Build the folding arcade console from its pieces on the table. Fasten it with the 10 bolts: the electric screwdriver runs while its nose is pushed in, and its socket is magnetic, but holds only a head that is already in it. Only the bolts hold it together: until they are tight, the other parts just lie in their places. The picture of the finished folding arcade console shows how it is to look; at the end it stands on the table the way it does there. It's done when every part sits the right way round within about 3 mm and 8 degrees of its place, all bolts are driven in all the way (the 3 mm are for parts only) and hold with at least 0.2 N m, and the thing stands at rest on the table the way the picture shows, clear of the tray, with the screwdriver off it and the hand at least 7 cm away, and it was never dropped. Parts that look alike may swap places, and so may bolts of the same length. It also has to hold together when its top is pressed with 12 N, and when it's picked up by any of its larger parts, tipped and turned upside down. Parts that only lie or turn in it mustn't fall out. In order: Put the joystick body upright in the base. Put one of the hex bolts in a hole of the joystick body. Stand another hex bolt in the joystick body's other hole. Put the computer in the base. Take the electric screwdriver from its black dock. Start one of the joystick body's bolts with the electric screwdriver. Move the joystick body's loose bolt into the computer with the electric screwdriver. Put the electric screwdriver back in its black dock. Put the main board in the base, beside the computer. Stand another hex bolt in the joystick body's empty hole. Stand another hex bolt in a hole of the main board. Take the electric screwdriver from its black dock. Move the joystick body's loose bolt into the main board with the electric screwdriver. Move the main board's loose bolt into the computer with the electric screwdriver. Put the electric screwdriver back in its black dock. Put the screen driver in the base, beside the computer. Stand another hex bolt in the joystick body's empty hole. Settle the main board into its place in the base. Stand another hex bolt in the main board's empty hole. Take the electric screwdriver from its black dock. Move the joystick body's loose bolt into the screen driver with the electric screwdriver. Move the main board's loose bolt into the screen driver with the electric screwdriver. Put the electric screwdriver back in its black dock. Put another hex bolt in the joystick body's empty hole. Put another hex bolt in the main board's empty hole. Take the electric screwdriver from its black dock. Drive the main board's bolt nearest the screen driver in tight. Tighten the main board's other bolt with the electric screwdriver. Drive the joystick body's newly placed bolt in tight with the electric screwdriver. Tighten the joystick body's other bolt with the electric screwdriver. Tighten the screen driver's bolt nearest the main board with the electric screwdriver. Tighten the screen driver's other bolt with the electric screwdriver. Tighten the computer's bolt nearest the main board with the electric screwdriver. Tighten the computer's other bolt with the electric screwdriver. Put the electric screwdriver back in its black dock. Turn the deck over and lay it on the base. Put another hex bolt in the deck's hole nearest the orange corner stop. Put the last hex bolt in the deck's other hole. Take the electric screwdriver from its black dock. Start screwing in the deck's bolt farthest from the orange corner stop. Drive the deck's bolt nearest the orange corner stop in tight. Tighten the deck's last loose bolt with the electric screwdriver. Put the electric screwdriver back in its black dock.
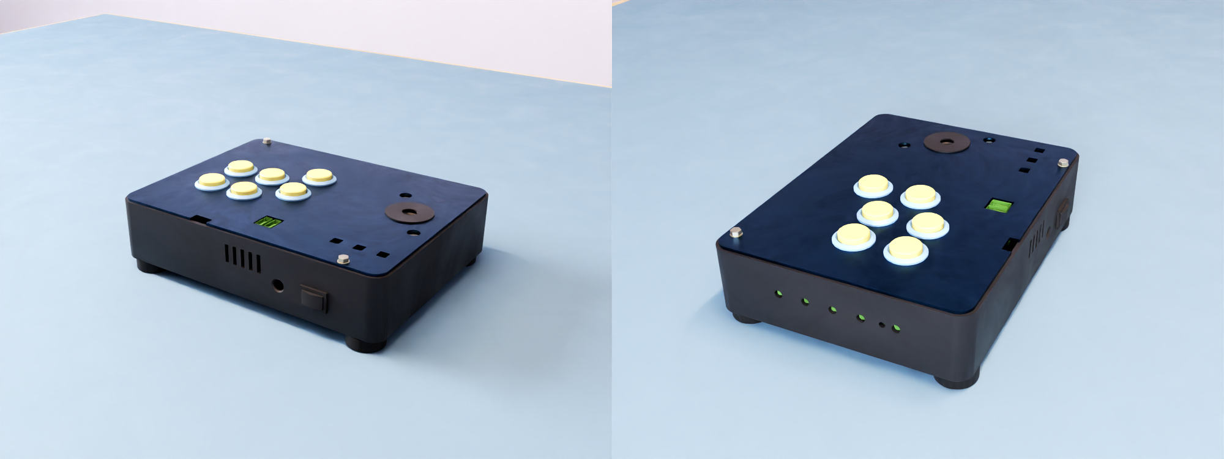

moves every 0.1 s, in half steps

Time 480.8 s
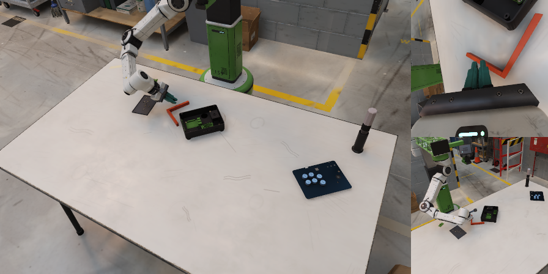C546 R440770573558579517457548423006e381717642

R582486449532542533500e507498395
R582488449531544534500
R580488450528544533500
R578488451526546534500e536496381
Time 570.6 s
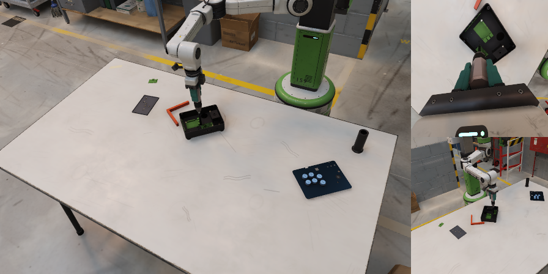C546 R472729530500600500529500596033e498662607

R500498500500472500500
R500498500500488500500
R500498500500520500500
R500498500500542500500e501506502
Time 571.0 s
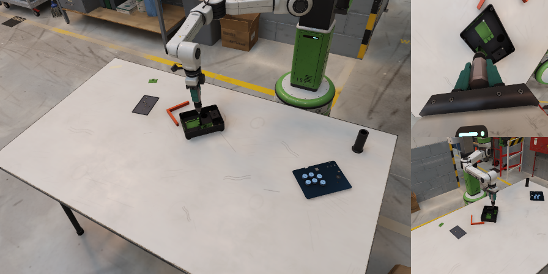C546 R472729530501600500525500597033e498662607

R502496499500546500500
R500496500498516501500
R500496500498476501500
R500496500498454501500
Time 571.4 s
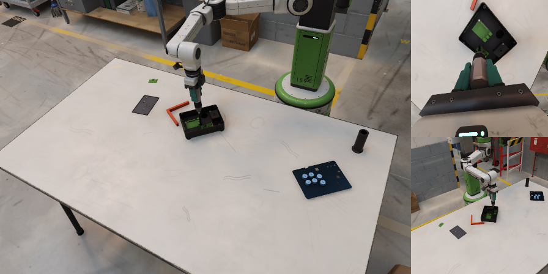C546 R472730530500600500535500594033e498663607

R500496500498452501500
R500496500500482500500
R500496500500522500500
R501496502500546500500
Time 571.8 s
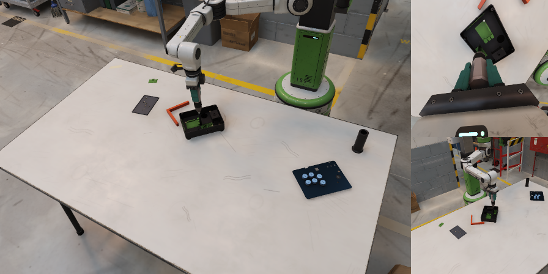C546 R472729530500600500524500597033e498662607

R501496502498550501500
R501496502498514501500
R500496500500470500500
R499496498500446500500
